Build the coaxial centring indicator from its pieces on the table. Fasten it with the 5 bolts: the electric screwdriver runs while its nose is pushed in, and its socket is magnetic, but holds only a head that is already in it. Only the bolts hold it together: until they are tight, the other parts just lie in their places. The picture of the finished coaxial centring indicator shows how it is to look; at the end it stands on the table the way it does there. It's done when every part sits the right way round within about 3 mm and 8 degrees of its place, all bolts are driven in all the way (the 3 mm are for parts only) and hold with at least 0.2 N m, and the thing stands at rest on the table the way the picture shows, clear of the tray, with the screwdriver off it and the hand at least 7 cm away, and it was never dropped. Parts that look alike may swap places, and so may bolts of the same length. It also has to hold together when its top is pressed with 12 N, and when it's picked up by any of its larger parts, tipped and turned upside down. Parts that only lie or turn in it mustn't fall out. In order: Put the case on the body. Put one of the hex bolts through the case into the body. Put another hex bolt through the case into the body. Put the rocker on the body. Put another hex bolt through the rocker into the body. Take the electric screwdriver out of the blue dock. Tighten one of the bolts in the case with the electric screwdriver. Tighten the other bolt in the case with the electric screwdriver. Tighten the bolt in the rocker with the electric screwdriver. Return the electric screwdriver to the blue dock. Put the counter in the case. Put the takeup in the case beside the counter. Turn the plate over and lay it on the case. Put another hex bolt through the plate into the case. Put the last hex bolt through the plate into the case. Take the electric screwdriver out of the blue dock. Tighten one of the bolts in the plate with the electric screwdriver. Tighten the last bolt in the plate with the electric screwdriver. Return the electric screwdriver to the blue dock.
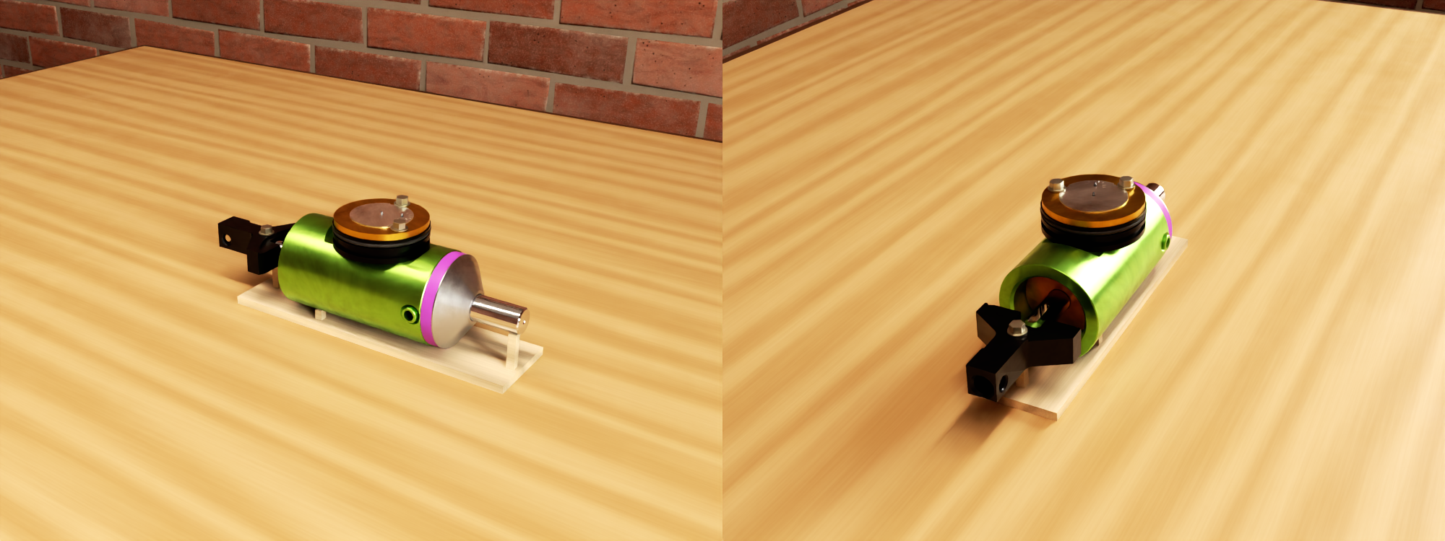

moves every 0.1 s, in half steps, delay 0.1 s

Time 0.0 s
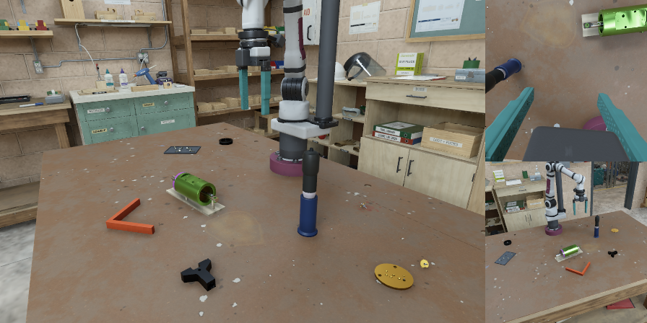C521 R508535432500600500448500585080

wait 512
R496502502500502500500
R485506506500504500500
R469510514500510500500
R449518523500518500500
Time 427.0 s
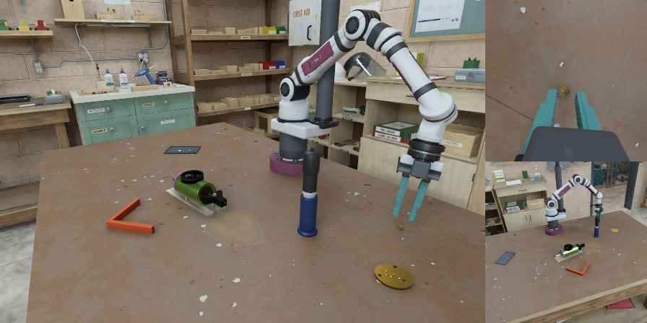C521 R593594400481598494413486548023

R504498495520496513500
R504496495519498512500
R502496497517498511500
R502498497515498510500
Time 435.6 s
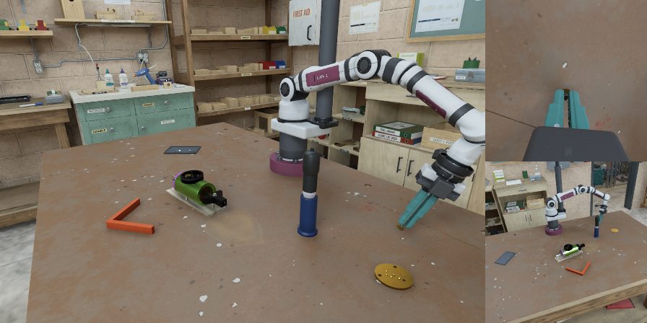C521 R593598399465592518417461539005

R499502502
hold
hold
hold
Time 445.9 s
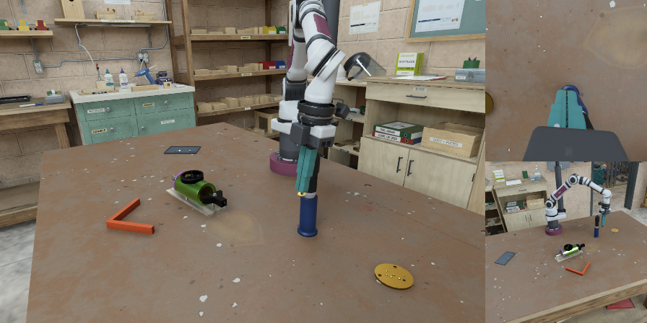C521 R525568391491599506455491589000

R415490560497534498500
R417494567498534499500
R419498571500532500500
R424504575500532500500
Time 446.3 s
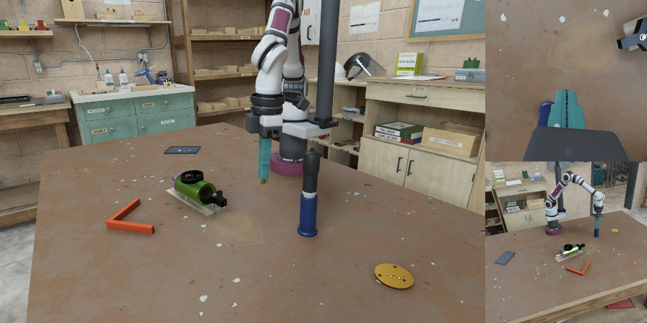C521 R506566404495600504479495598000

R428506573500530503500
R429510571501526506500
R428514573501524508500
R429516574500522510500
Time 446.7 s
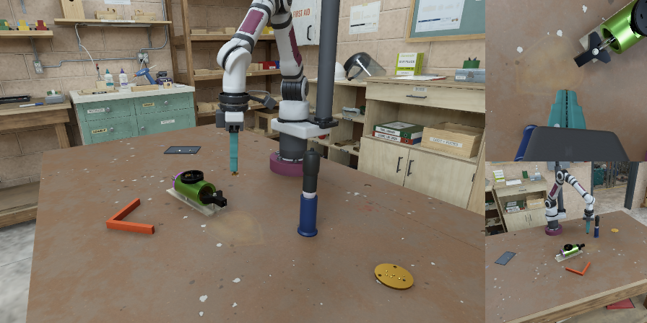C521 R492567417494600504497496600000

R431518575501518511500
R431520575500510516500
R433520572501506518500
R441518563501502518500
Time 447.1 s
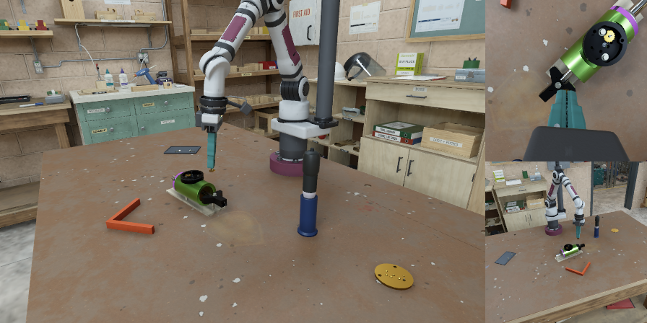C521 R476571433487599504510498599000

R451516550500498516500
R466512537501496511500
R480508522501498508500
hold
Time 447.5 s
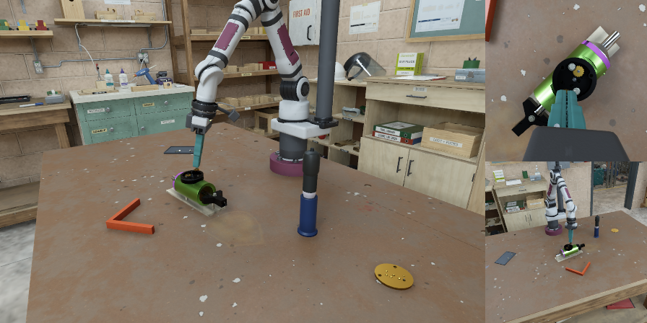C521 R465575445477597503510500599000

hold
R500500500
hold
hold
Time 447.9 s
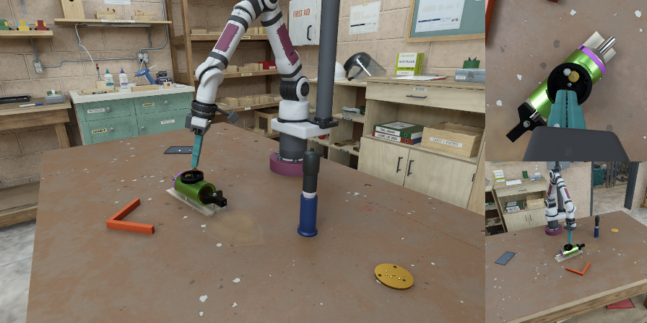C521 R465575445475597503510500599000

hold
hold
hold
hold
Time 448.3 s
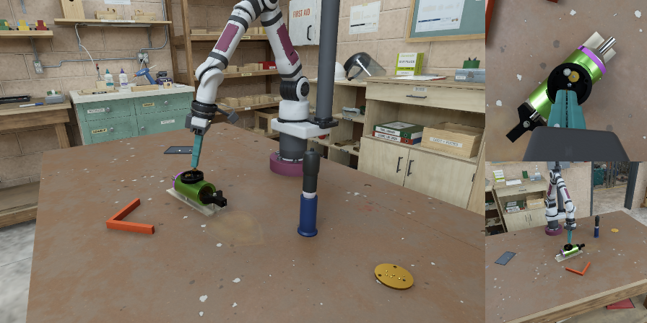C521 R465575445475597503510500599000

hold
hold
hold
hold
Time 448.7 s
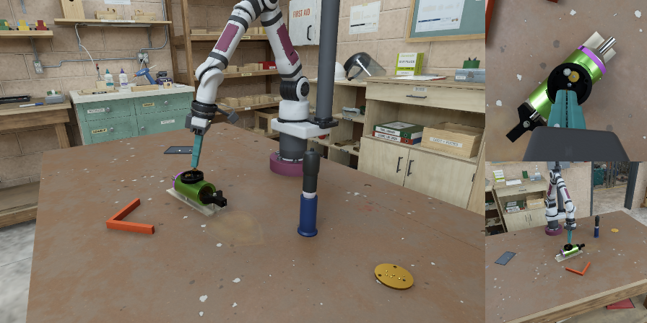C521 R465575445475597503510500599000

hold
hold
hold
hold
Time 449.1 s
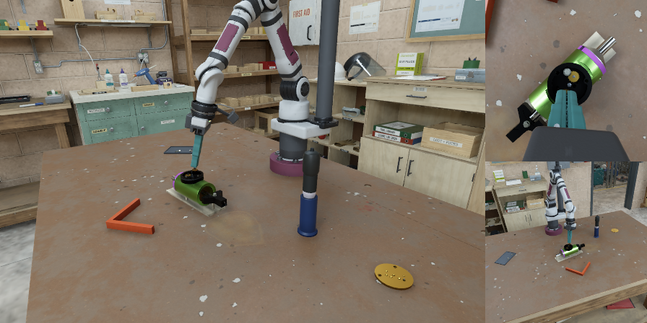C521 R465575445475597503510500599000

hold
hold
hold
hold
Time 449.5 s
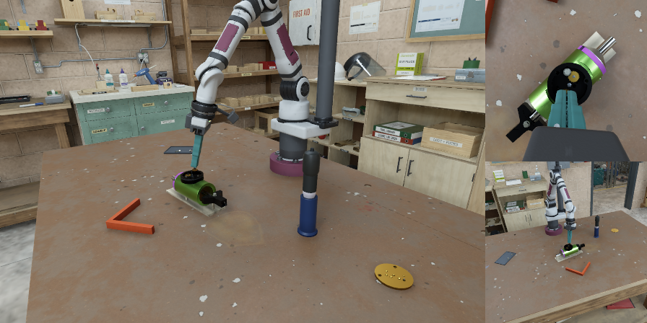C521 R465575445475597503510500599000

hold
hold
hold
hold
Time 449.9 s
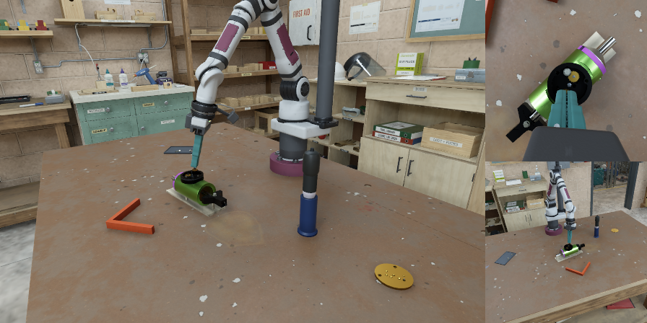C521 R465575445475597503510500599000

hold
hold
hold
hold
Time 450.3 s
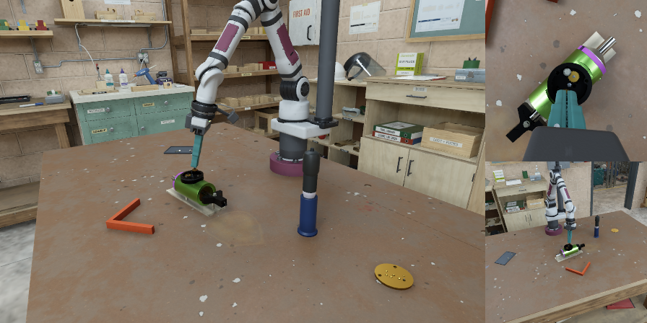C521 R465575445475597503510500599000

hold
hold
hold
hold
hold
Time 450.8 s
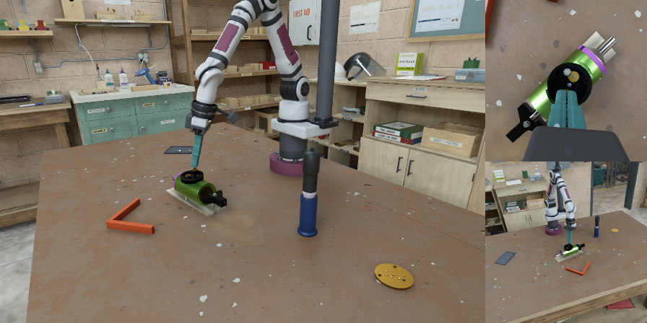C521 R465575445475597503510500599000

hold
hold
hold
hold
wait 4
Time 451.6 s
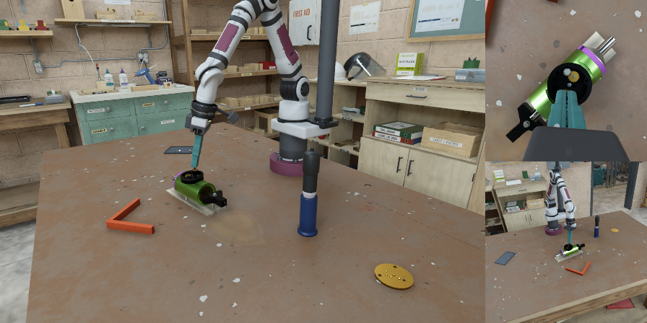C521 R465575445475597503510500599000

hold
hold
hold
hold
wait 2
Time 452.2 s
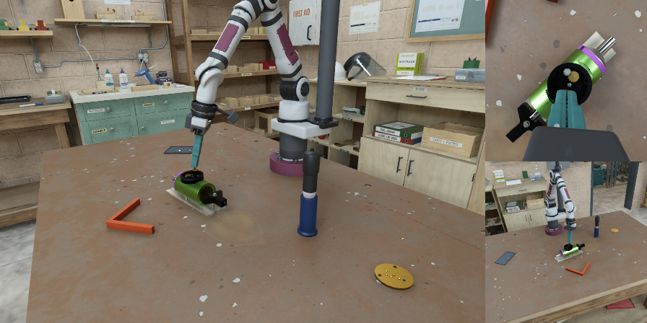C521 R465575445475597503510500599000

hold
hold
hold
hold
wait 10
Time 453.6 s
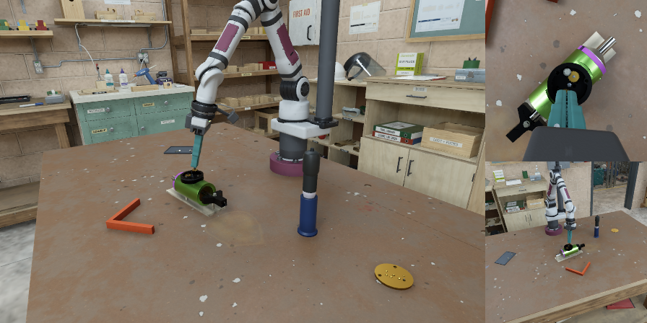C521 R465575445475597503510500599000

hold
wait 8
R499504502
R498508503500498500500
R500510503500496500500
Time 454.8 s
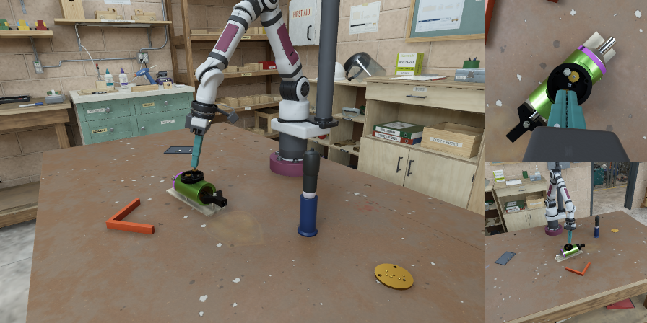C521 R465575446475597503510500599000

R502510501
R500510500500496500500
R499510502
R499510502
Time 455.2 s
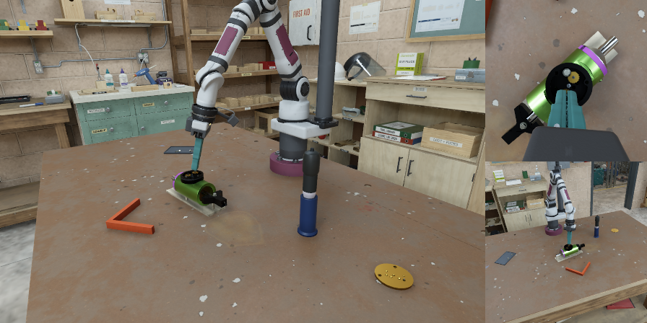C521 R465577446475597502507500600000

R500508500
R502506501
hold
R500502500
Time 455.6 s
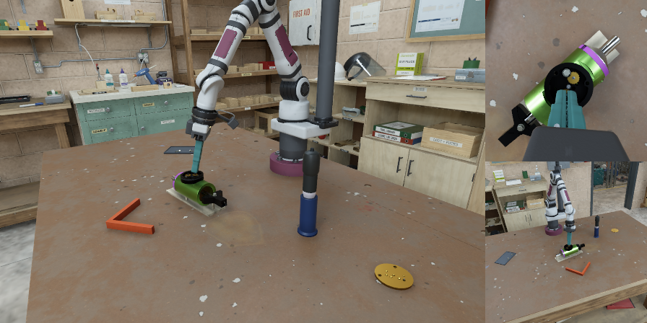C521 R465579446475597502507500600000

hold
hold
hold
hold
hold
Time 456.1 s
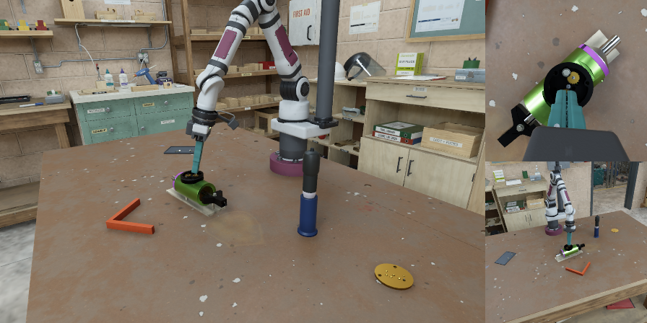C521 R465580446475597502507500600000

hold
hold
hold
hold
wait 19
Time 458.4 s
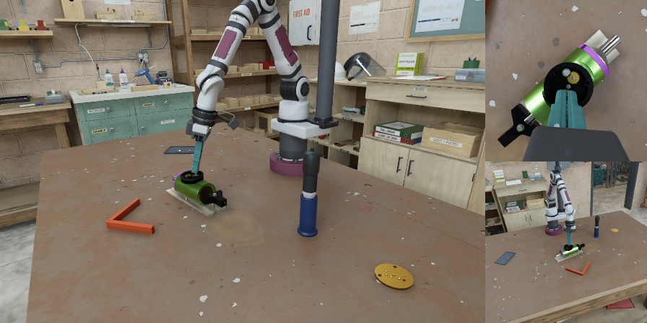C521 R465579446475597502507500600000

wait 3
R500502500500502497500
R500504500
R500504500500502500500
R500504500502504501500
R500504500
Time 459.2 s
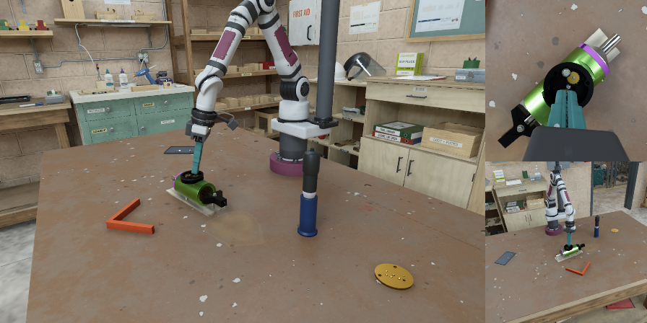C521 R465580446476597503509499600000

R500504500
R500504500
R500504500
R500504500
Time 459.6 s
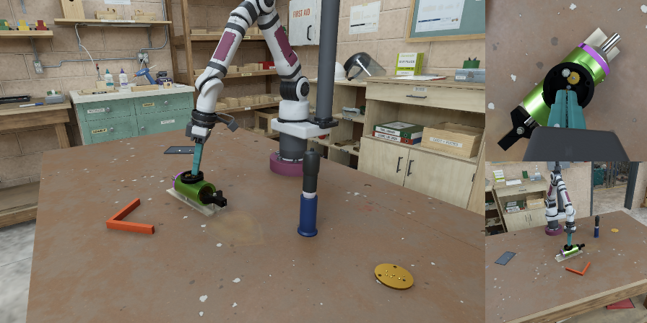C521 R464581446476597503510499600000

hold
R499502502
hold
R500504500
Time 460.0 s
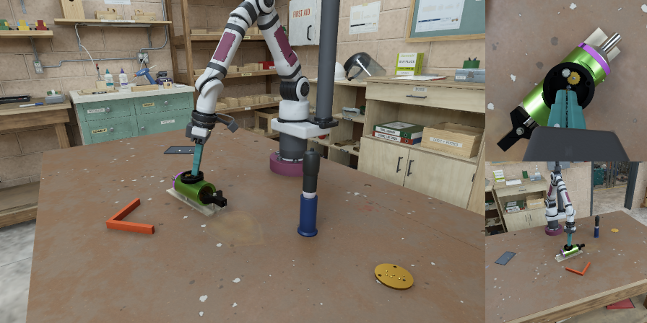C521 R464581446476597503510499600000

hold
hold
hold
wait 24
R500502500498500499507
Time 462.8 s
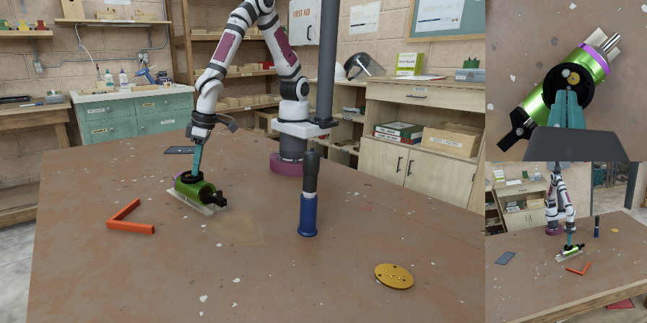C521 R464581446476597503510499600000

hold
hold
hold
hold
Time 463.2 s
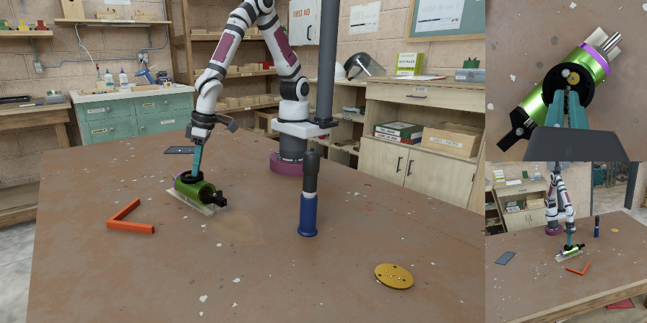C521 R464582446476597503510500600005

hold
R500498500
R500494500
R500488500
R500476500
R502464501500500500518
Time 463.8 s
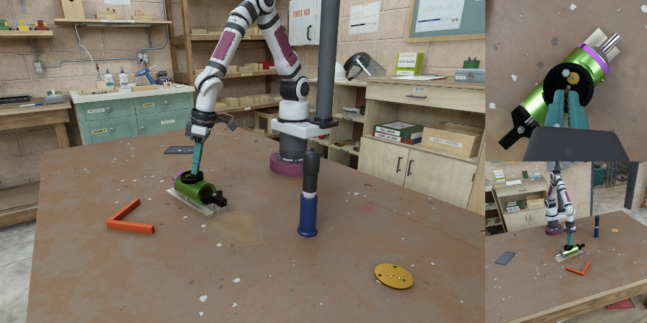C521 R464580446476597503510500600005

R502462501
R499468502
R499480502
R500492500
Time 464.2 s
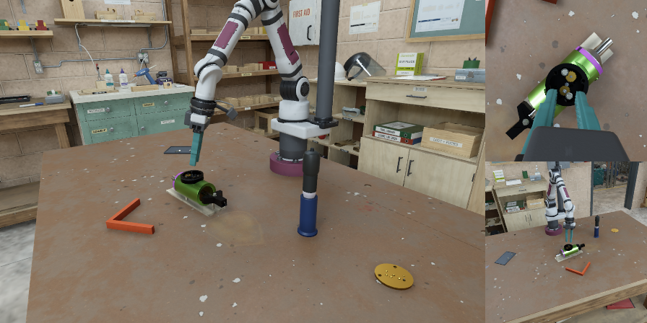C521 R464572447476597502510500600023

hold
hold
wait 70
R501500496502498501540
R505496487503494502540
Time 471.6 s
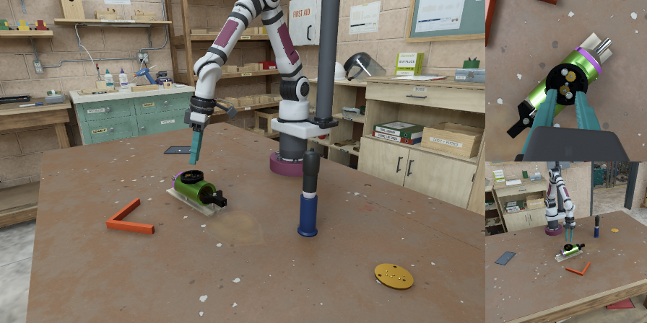C521 R464572446476597503510500600023

R513492474505484504540
R522484456508472506540
R532476439511460509529
R542468426514450511500
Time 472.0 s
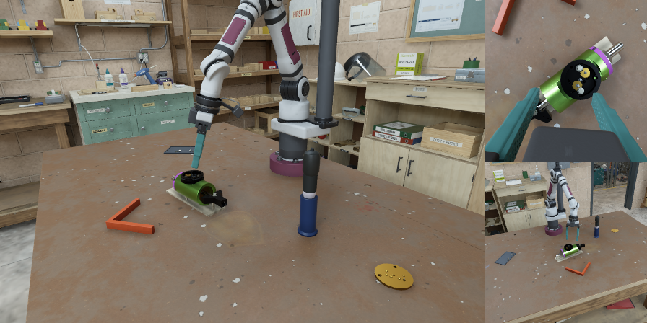C521 R468569439472596504494494600073

R547464417516444515500
R549462411518442519500
R547460410520440520500
R547462410521440522500
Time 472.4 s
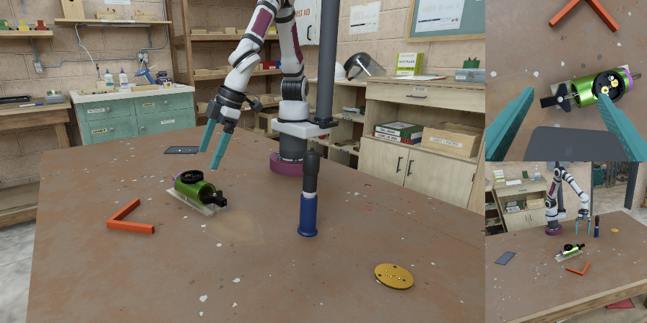C521 R479561421458591502456478587080

R545464410523438526500
R542464414523438528500
R540468417524440531500
R537474417526442535500
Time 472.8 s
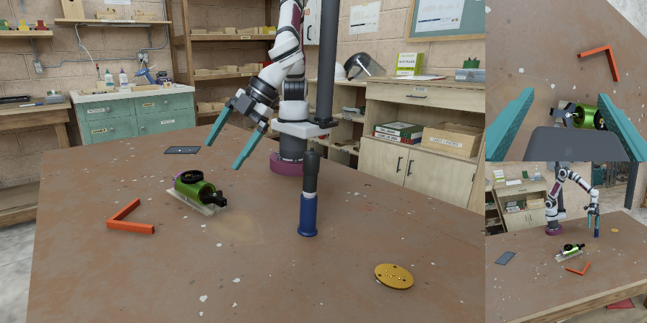C521 R488553402441581494430453555080

R536478419528442535500
R535482423530444536500
R538488428530444536500
R543494432532446537500
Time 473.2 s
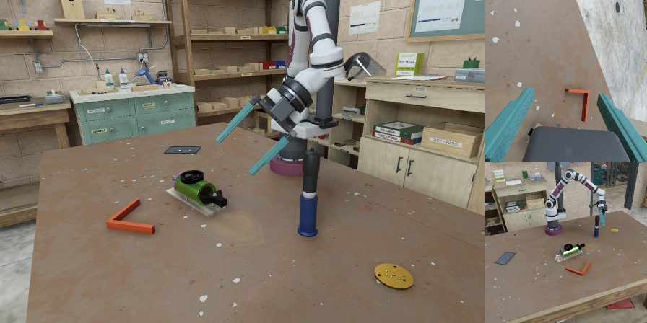C521 R497549386426565482433427511080

R546500435533446539500
R552508437533446539500
R558514442533446539500
R562520447535448540500
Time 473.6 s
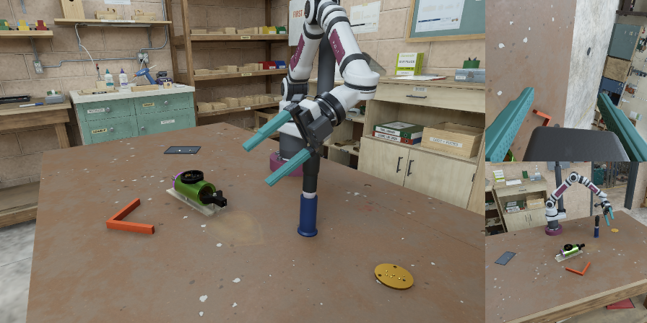C521 R510550371420547463465413464080

R565528452536448538500
R570534459536446538500
R576538465538446540500
R581546474536448538500
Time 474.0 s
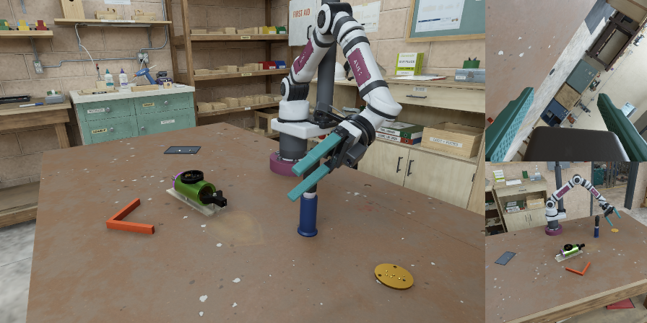C521 R523555362424537447504421439080

R584552480536448538500
R588556485536448538500
R590558492534448537500
R591562500533450536500
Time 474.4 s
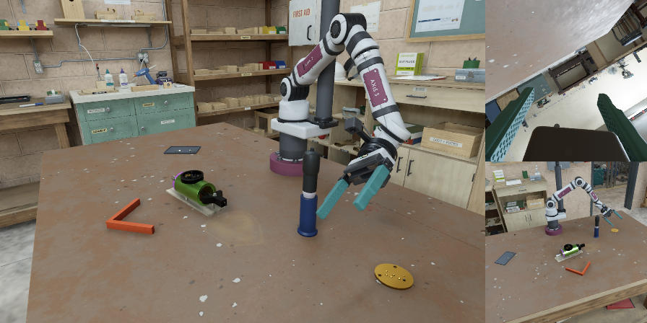C521 R542566359438533429550447432080

R591562507531450535500
R587564515533450533500
R580562522531454532500
R569558526526458528500
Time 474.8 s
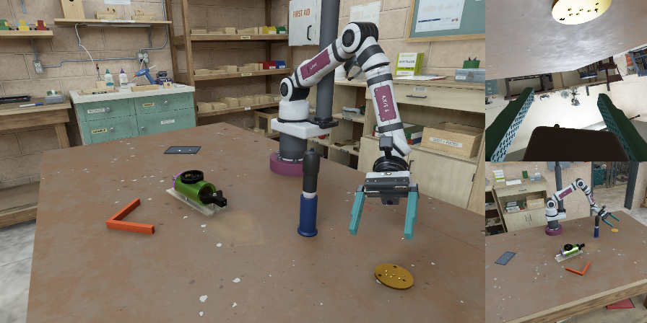C521 R561579361457536418582479447080

R554550525521466522500
R536534518516476515500
R520520513510486510500
R508508506505492504500
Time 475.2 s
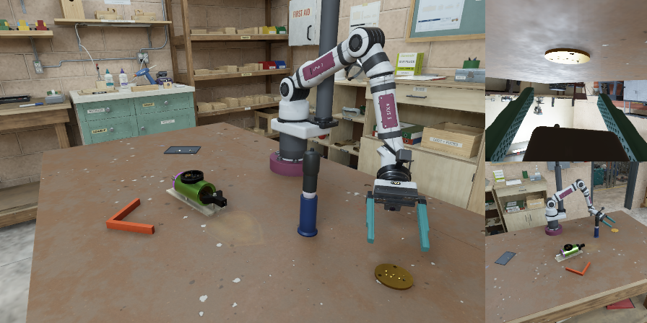C521 R572588366469542415594499466080

hold
hold
hold
hold
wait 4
